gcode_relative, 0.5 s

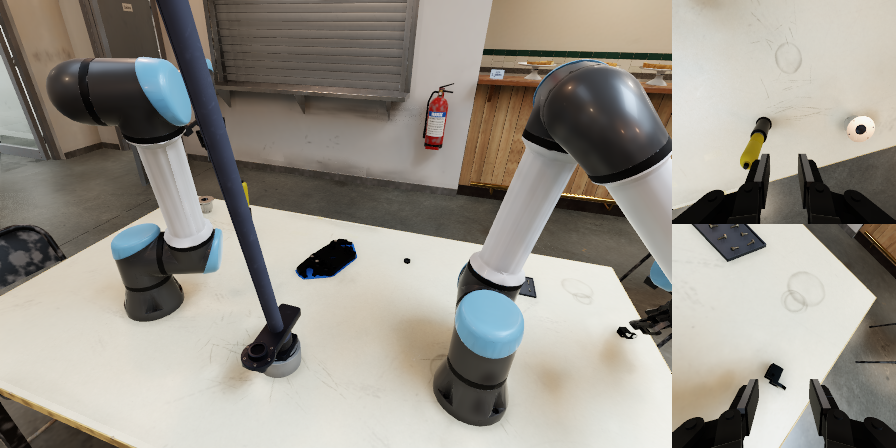R 335 -802 89, 61 19 -77, 63 -70 33, 46. L 471 471 302, 1 0 -100, 32 95 0, 26. Camera -506 -309 682, 83 28 -48, 33 -94 1

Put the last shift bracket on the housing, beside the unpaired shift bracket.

T1 G91 G1 X2.5 Y-5.7 Z-14.8 A19.0 B4.6 C-20.2 S46.3
